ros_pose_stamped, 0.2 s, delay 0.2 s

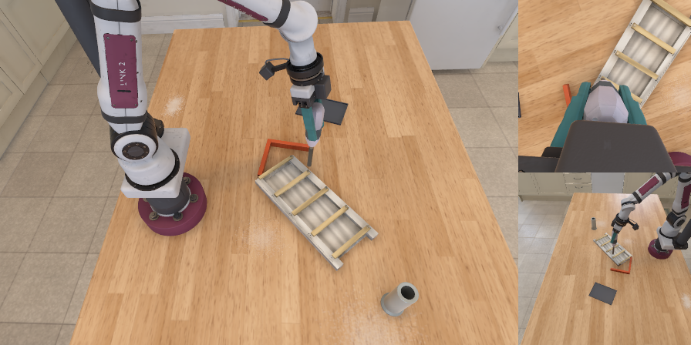R 362 91 960, 21 -9 -97, -42 -91 0, 33. Camera 282 -392 1489, -7 57 -82, 100 3 -6
pose: {position: {x: 0.3617, y: 0.0907, z: 0.9600}, orientation: {x: 0.970, y: -0.216, z: 0.112, w: 0.023}}
gripper: {position: 0.0331}

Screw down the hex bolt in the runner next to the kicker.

pose: {position: {x: 0.3616, y: 0.0908, z: 0.9610}, orientation: {x: 0.970, y: -0.216, z: 0.112, w: 0.023}}
gripper: {position: 0.0230}
